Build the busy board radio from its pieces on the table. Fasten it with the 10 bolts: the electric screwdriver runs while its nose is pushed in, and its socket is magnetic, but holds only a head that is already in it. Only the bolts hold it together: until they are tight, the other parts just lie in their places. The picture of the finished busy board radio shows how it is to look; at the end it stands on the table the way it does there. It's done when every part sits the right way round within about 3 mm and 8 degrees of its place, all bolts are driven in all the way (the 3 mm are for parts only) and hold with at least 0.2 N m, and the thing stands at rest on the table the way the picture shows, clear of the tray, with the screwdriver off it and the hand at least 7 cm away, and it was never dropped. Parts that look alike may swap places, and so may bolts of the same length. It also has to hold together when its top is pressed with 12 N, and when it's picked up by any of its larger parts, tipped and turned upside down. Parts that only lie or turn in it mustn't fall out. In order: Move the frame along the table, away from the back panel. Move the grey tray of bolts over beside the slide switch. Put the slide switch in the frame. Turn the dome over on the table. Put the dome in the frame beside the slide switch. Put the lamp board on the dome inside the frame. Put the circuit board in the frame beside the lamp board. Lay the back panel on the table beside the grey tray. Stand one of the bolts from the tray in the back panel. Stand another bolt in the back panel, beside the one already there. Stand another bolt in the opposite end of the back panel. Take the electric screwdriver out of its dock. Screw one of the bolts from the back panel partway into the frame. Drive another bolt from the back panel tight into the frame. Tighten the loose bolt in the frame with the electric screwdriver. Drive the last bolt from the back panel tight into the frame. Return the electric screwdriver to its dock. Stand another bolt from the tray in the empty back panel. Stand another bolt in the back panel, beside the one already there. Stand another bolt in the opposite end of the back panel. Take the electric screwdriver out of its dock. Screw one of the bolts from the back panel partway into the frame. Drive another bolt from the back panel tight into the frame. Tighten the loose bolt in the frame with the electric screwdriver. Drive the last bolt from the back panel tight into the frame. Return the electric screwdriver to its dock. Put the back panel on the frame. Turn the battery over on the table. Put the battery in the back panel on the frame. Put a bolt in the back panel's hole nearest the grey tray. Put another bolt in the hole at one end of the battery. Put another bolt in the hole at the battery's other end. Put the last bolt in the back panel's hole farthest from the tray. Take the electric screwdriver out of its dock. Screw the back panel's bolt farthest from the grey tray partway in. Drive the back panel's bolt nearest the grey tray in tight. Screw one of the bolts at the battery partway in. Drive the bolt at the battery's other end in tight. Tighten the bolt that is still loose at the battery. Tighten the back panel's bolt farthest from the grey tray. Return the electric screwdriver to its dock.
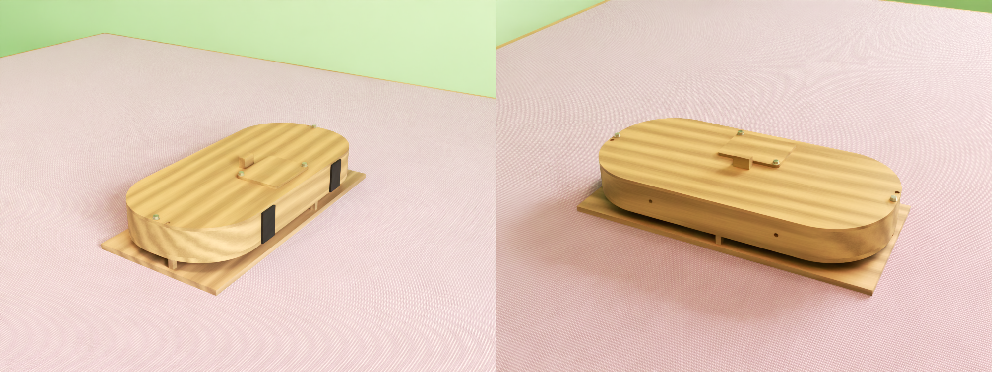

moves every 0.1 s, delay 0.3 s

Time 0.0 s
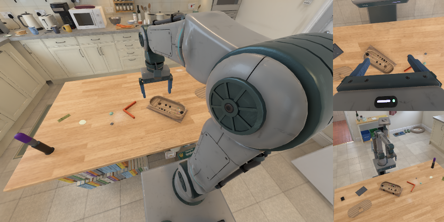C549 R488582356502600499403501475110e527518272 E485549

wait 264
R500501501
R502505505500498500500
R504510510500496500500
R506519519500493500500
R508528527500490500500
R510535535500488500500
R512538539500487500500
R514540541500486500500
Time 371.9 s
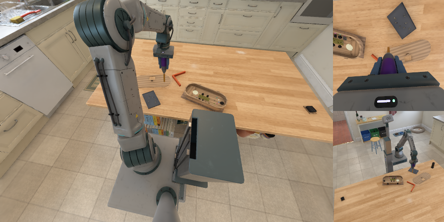C559 R500610404501600499402501517034e467528321 E420558

R554502480
R554503480
R554504480
R552505481
R548507482
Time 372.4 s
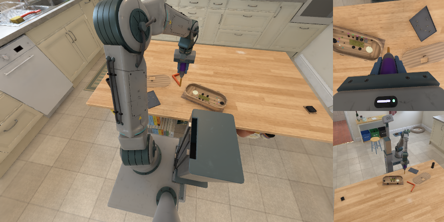C559 R528610393501600499402501518034e477527320 E420558

R538510485
R525512490
R512512495
R503510499
R500505500
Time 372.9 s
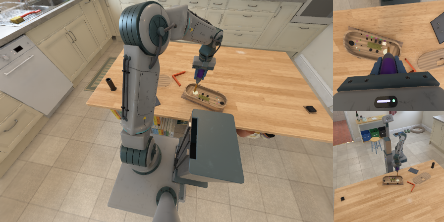C559 R552615385501600499402501518034e487530324 E420558

hold
hold
hold
hold
hold
hold
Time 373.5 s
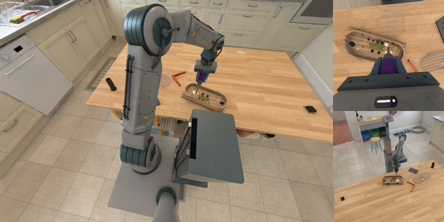C559 R554618384501600499402501518034e490532326 E420558

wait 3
R500503498
R500508496
R500512495
R500512496
R500509498
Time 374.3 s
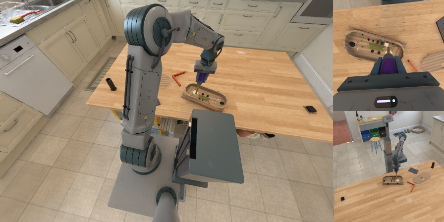C559 R554619384501600499402501518034e490532326 E420558

R500504499
R500502499
R500502499
R500502500
hold
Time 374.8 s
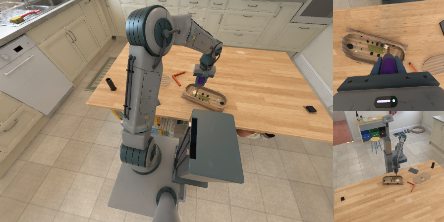C559 R554624382501600499402501518034e490533327 E420558

hold
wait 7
R500500500
R501501500
R501502500
R500502500
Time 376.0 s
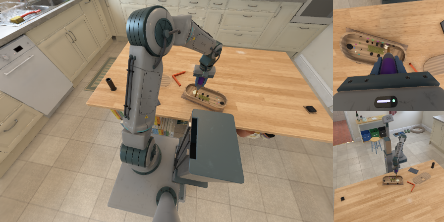C559 R554625382501600499402501518034e490533327 E420558

R499502499
R500502499
R500503499
R500504500499500500500
R500504500
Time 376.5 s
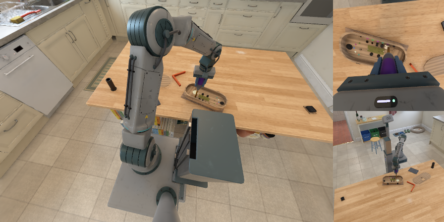C559 R554626382501600499402502518034e491533327 E420558

R500504500
hold
hold
hold
R500504500
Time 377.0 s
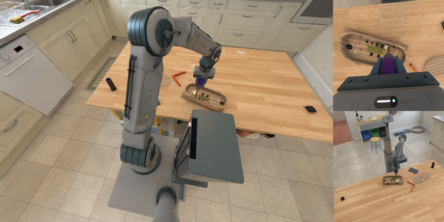C559 R554627383501600499402502518034e491533328 E420558

R501504500
hold
hold
R500504499
hold
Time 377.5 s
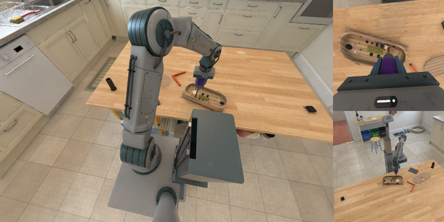C559 R554627383501600498402501518034e491534328 E420558

hold
hold
hold
hold
hold
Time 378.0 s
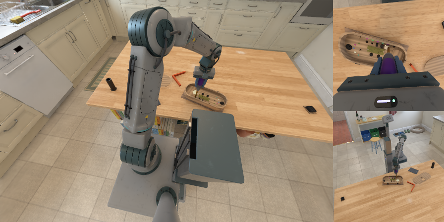C559 R554627383501600499402501518034e491534328 E420558

hold
hold
hold
hold
R500504499
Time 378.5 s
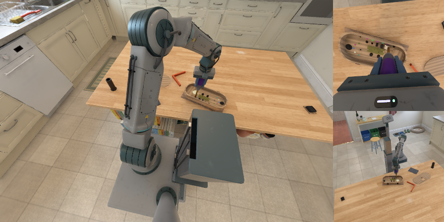C559 R554627383501600499402501518034e491534328 E420558

hold
hold
hold
hold
R500504499
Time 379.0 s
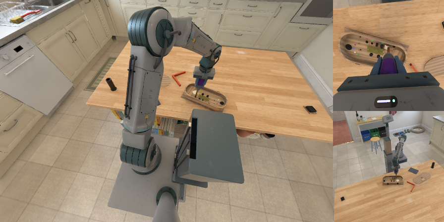C559 R554627383501600499402501518034e491534328 E420558

hold
hold
hold
hold
R500504500
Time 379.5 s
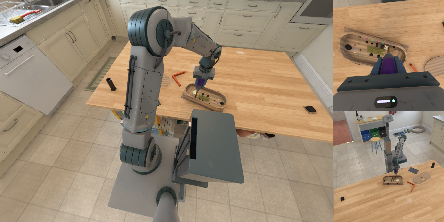C559 R554627382501600499402501518034e491534328 E420558

hold
hold
hold
hold
hold
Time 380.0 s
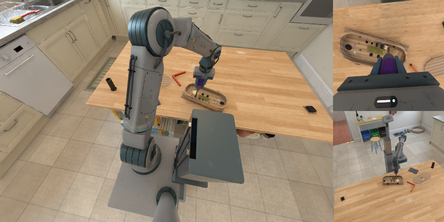C559 R554628383501600499402501518034e491534328 E420558

hold
hold
hold
R501503499
hold
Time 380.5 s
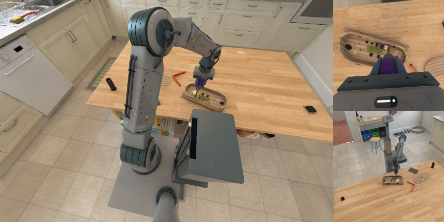C559 R554628383501600499402501518034e491534328 E420558

hold
hold
hold
hold
hold
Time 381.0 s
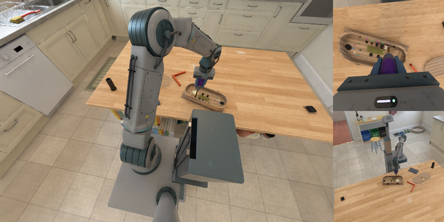C559 R554628383501600499402501518034e491534328 E420558

R500502500
R500500500
R499499503497500499500
R499500507493500498500
R498501510489500497500
R497501512487500496500
R496502512487500496500
R496502512488500496500
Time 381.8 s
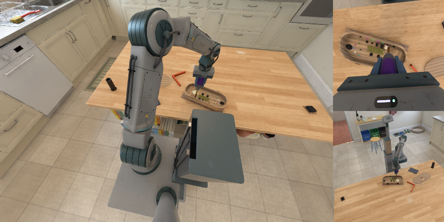C559 R554627385503600492402504517034e490537333 E420558

R498501509492500497500
R499498504497500499500
R500494502501500500500
R500490501502500500500
R500491501
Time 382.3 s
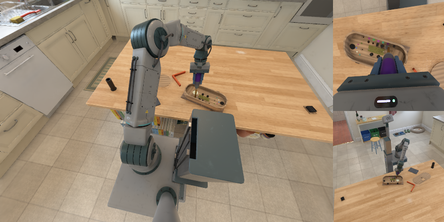C559 R552629390508596472402513516034e488545342 E420558

R500495500501500500500
R500499500
hold
hold
hold
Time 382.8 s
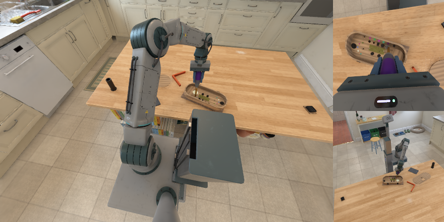C559 R552626391508596475402512516034e487543340 E420558

hold
R500497500
R500492500
R500485500
R496473501
R488465502
R473466506501500501500
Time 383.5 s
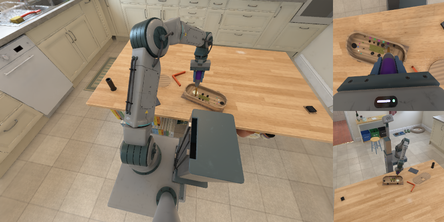C559 R552625391508596475402512516034e487543340 E420558

R458473510502500501500
R449479512502500501500
R446482512502500501500
R446485512502500501500
R446488511502500501500
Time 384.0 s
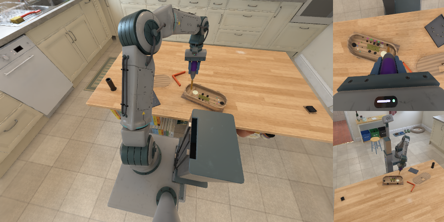C559 R536609394507597477402511517034e479536333 E420558

R445489509503500500500
R445491507503500501500
R445494507
R446497507502500501500
R445499505
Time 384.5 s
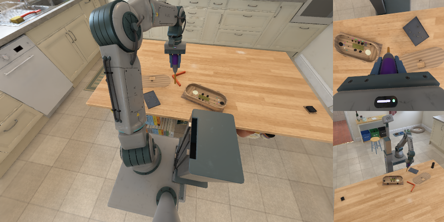C559 R508603399506598482402509517034e468530325 E420558

R444499503503501501500
R444500503
R444499504502500501500
R444499504503500501500e480500493
R444499504503500501500
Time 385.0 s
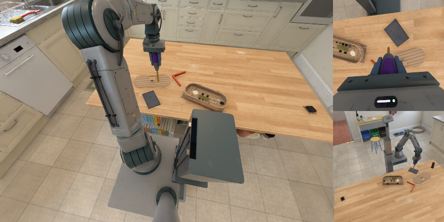C559 R483602402505599485402508518034e461528321 E420558

R444500505503500501500
R444499505
R445499504502500501500
R445499504502500501500
R446500504503500501500
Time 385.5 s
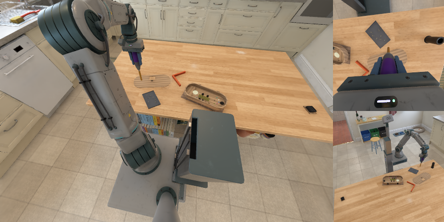C559 R454602404504599490402505519034e451528317 E420558

R446501504
R445501504503500501500
R444501505503500501500
R446500505503500501500
R450501505502500500500
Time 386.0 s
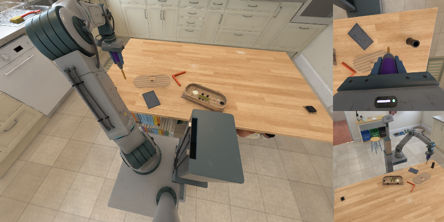C559 R423603406502600494402504519034e439533319 E420558

R458501505502500501500
R467501504
R477500502
R485500501501500500500
R493499500
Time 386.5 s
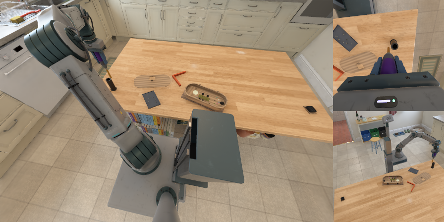C559 R399603408501600497402502519034e430541322 E420558

hold
hold
hold
hold
hold
hold
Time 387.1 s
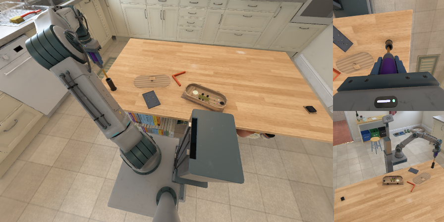C559 R395603408501600498402502519034e428542323 E420558

R500499500
R500503500
R499508501
R498517501
R498526500
R500532499
R501534499
R501532500
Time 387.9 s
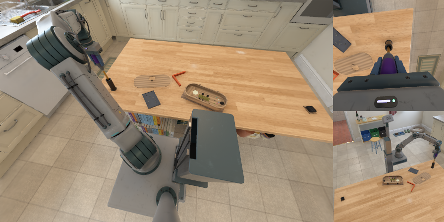C559 R395609409501600498402502519034e427543323 E420558

R500529500
R500524500
R501520500
R500514500
R500509500
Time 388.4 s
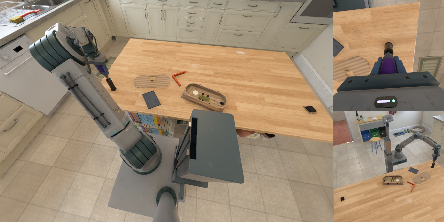C559 R395627409501600498402502519034e424547325 E420558

R500504500
R500502500500500500530
R500500500
hold
hold
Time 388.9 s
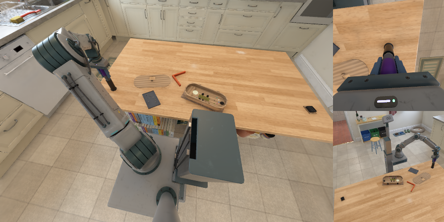C559 R395631409501600498402502519049e423548326 E420558

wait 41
R500499500
R500493500
R500484500
R500471500
R500460500
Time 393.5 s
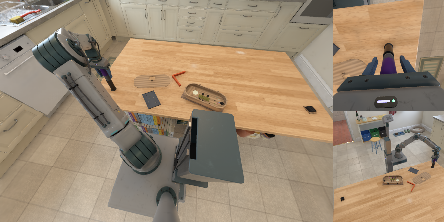C559 R395631409501600498402502519064e423548326 E420558

R500449500
R503448498500499500500
R513460490500498500500
R524478481500496500500
R535497472500495500500
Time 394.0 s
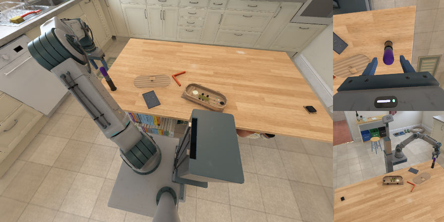C559 R395609409501600499402502519064e427543323 E420558

R540511467500494500540
R543518465500493500540
R544520466500492500540
R544523468499491500500
R544526471499491499500
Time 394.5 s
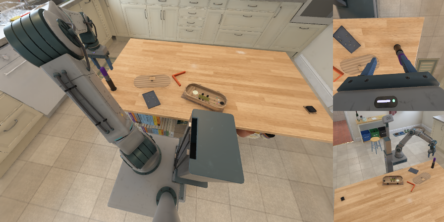C559 R412608395501600499400501509101e439529310 E420558

R545528474500490499500
R546529476500490500500
R546530479500489500500
R546531484499489499500
R546531490500488499500
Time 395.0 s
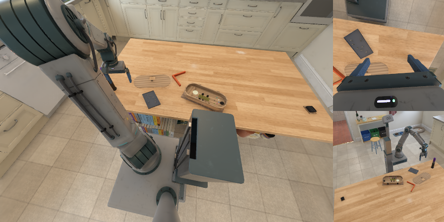C559 R432620382501600499400501494110e449523302 E420558

R547532496500488500500
R545532503500489500500
R542531509500489500500
R535526512500490499500
R528521513500492499500
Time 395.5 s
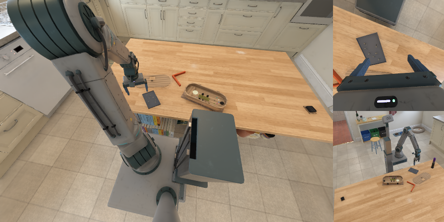C559 R455636376501600499404501473110e456522305 E420558

R519514511500495500500
R512509508500497500500
hold
R501501501
hold
